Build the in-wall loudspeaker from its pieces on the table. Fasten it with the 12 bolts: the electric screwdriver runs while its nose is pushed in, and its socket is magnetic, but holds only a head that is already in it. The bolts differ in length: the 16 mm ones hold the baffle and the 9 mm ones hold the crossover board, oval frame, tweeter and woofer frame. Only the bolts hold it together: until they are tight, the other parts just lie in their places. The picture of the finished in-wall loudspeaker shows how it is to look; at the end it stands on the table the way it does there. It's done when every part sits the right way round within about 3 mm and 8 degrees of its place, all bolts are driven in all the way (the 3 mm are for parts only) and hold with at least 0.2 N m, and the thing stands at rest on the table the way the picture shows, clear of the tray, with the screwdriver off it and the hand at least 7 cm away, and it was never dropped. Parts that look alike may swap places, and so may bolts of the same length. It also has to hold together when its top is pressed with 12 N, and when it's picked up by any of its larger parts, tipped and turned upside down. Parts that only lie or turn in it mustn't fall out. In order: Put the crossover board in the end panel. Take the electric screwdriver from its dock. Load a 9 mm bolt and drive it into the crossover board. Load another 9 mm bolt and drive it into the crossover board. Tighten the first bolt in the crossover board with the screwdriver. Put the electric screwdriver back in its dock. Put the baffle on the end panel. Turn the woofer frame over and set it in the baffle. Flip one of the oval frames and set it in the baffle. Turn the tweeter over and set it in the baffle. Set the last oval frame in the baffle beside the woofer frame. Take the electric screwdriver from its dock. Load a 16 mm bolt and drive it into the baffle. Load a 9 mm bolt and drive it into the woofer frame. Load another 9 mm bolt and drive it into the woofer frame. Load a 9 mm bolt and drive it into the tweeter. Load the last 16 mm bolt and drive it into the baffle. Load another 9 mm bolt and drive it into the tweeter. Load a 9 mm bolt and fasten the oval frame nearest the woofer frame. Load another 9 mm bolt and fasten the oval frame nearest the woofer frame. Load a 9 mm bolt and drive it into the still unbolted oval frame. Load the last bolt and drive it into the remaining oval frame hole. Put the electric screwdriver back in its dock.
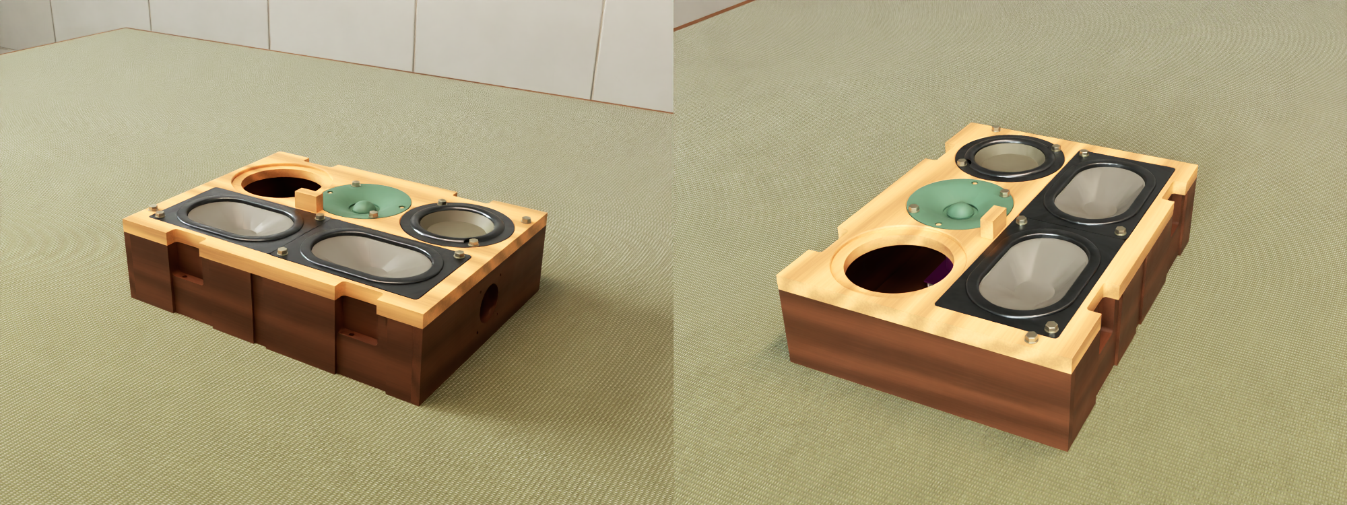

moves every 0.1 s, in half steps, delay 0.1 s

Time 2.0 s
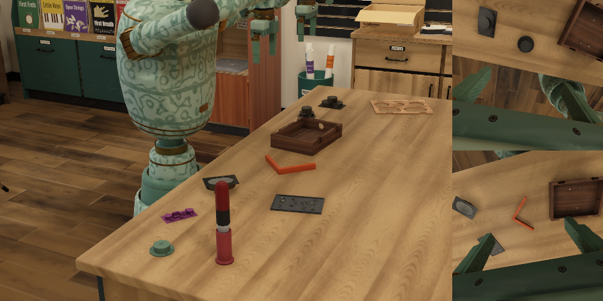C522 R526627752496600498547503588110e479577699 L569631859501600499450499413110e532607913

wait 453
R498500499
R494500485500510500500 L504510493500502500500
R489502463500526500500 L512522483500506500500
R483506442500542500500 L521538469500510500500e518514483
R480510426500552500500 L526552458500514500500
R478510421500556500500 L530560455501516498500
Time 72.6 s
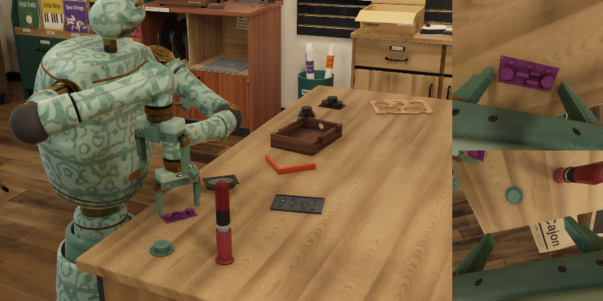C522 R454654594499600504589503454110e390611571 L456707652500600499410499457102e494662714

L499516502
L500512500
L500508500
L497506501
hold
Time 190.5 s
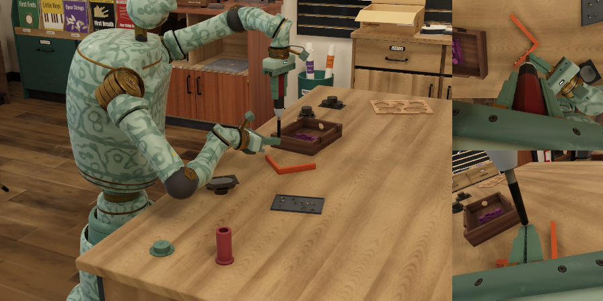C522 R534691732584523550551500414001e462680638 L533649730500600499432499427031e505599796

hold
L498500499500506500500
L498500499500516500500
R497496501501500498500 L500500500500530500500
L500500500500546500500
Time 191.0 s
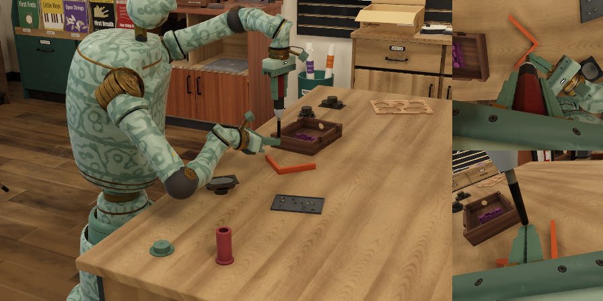C522 R534692732584523550551500414001e462681638 L533650730499600499424499435031e505601796

L500500500500554500500
L499500502501558498500
L497500503501560498500
L495500503500558500500
L494500498500558500500
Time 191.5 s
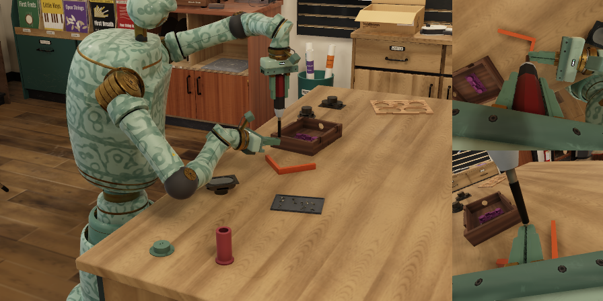C522 R534691732584523550551500414001e462681638 L533650731500600499401499483031e507606797

L497502497500558500500
L499502497500558500500
R500496500 L500502500500556500500
L499500502500556500500
L497500501500558500500
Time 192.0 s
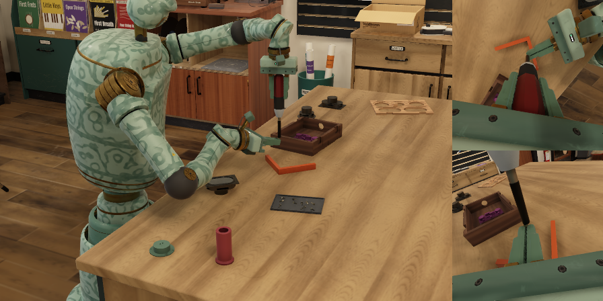C522 R534692732584523550551500414001e461681638 L533650732499600499405499531031e508611796

L497502501502560501500
L496502501500558500500
L496502499500556500500e504530495
Re495506503 L496500499500556500500
L498502499500558500500
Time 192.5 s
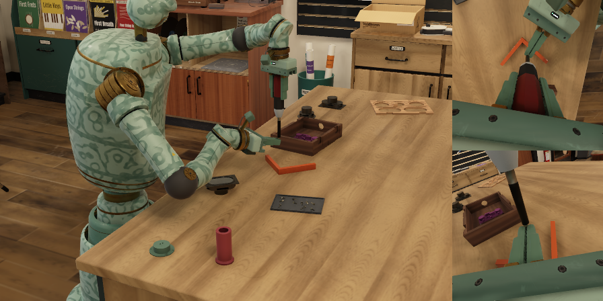C522 R534692732584523550551500414001e461681638 L534650732499600500439499580031e509618795

L500502500500558500500e501514498
L500500500500544500500
L497496501
hold
hold
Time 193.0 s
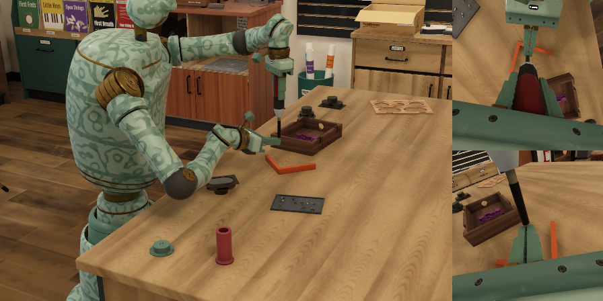C522 R534691732584523550551500414001e461681638 L534650732499600500466499594031e509620794

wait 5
L498498499
L498496499
L498494499
L498488499
L498484499
L500486500501482498500
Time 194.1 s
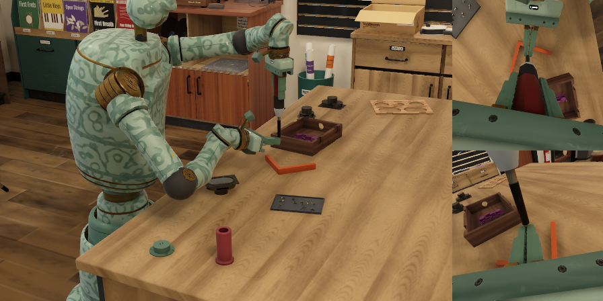C522 R534691732584522550551500414001e461681638 L534649732499600501466499594031e509618794

L500490500501460498500
L499494502500448500500
L499494502500446500500
L500494500500446500500
L501492498498446499500
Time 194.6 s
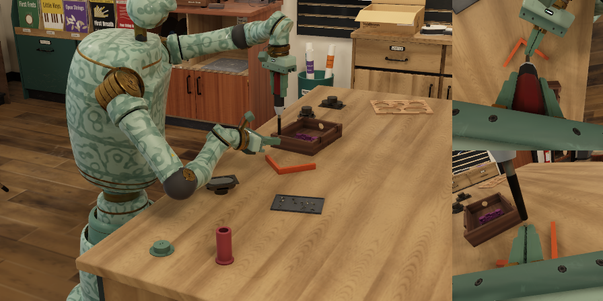C522 R534691732584522550551500414001e461681638 L534647732499600501436499577031e508614795

L500494500498446499500
L499494502500446500500
L498494499500446500500
L499494497500446500500
L501494498500446500500
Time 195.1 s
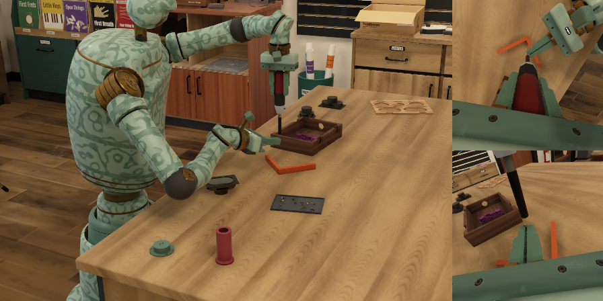C522 R534691732584522550551500414001e461681638 L534647732499600499406499535031e507608796

L500494500500446500500
L500494500500446500500
L498494499500446500500
L498494499500446500500
L500494500500446500500
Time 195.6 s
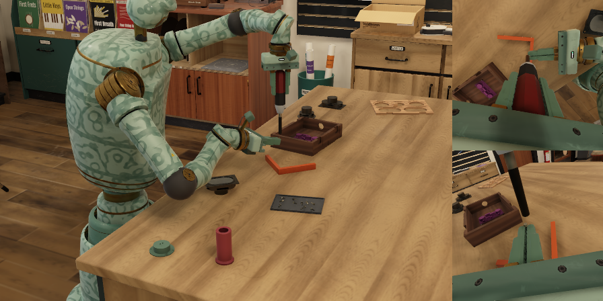C522 R534691732584522550551500414001e461681638 L534646730499600499401499485031e505602795

L500494500500446500500
L500494500500446500500
L500494500500446500500
L498494499500448500500
L498494499500464500500
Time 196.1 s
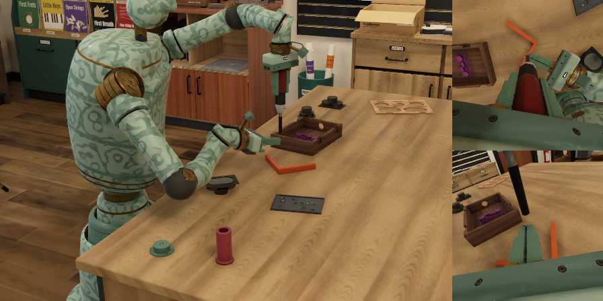C522 R534691732584522550551500414001e461681638 L534646729500600499421499438031e503596795

hold
hold
hold
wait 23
L497498501
L495506503
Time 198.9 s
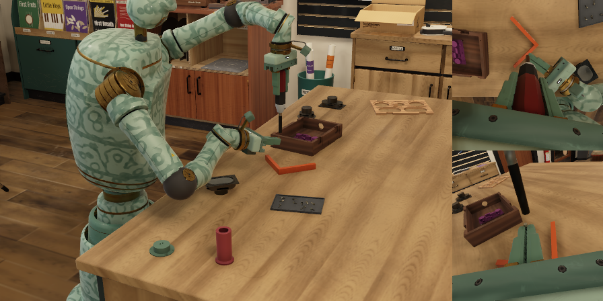C522 R534691732584522550551500414001e461681638 L534646729500600499432499427031e503595794

L491516503
L491516503
L495508503
L497502501
L497500501
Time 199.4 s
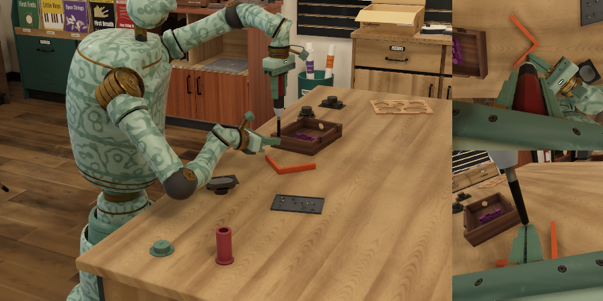C522 R534691732584522550551500414001e461681638 L533649730500600499432499427031e503596796

L497500501
hold
L498498499500508500500
L498498499501520498500
L500498500500536500500
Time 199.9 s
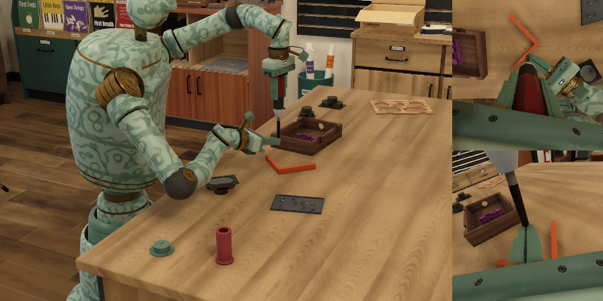C522 R534691732584522550551500414001e461681638 L533650730500600499429499430031e504597796

L502498501500550500500
L500498500500556500500
L497498501501558498500
L496496501501558498500
L496496501500558500500
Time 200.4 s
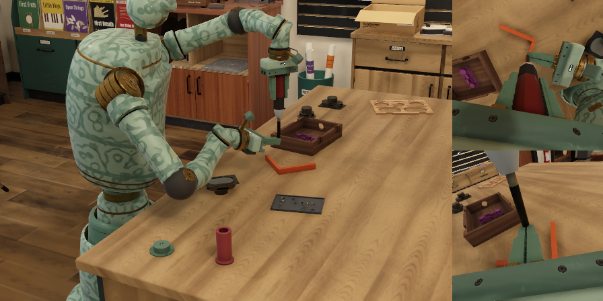C522 R534691732584522550551500414001e461681638 L533650730499600499406499466031e505602796

L496498499500558500500
L499498497500556500500
L499498497500558500500
L500498500500558500500
L499496502498558499500
